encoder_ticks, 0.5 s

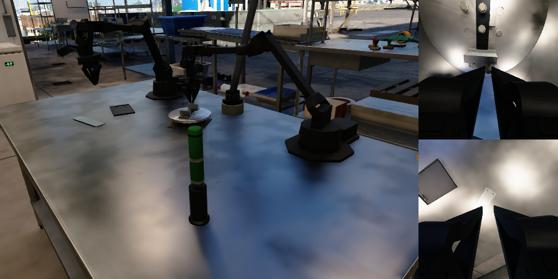R joints 26 29 56 0 95 66, 508 -255 184, 0 0 -100, 64 77 0, 16. L joints 77 43 51 0 86 111, 179 -64 79, 0 1 -100, 55 -83 -1, 8. Camera 915 945 438, -58 -71 -40, -77 64 -3
2340,2380,2682,2048,3130,2795,16,2929,2541,2628,2047,3028,3310,8

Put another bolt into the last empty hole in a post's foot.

2340,2380,2682,2048,3130,2795,16,2927,2546,2627,2047,3025,3309,0
